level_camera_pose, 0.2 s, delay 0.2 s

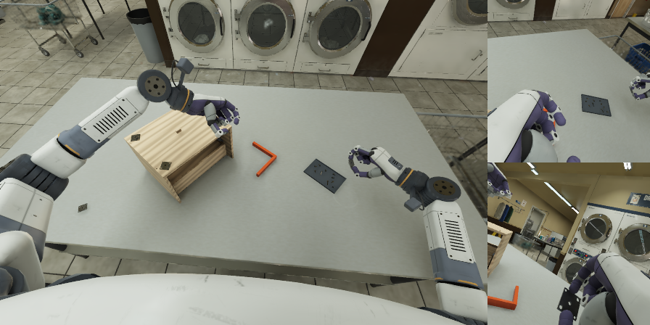R 349 531 380, -59 69 43, -34 -69 64, 13, tips 17 28 106, 17 67 108, 6 44 67, -10 41 59, -22 41 54. L -30 400 401, 61 62 -50, -48 -21 -85, 26, tips 16 -19 107, 16 -75 107, 6 -43 74, -10 -40 66, -21 -39 59. Base. Camera 712, 0 81 58, 100 0 0
R587633345441569543466431564013t500500500i500500500m500500500r500500500l500500500 L493600350561562450452479415026t500500500i500500500m500500500r500500500l500500500 B500500500

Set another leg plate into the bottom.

R571619346428544554488416552010t500502499i500498498 L510599351573542446453473416026i500501500
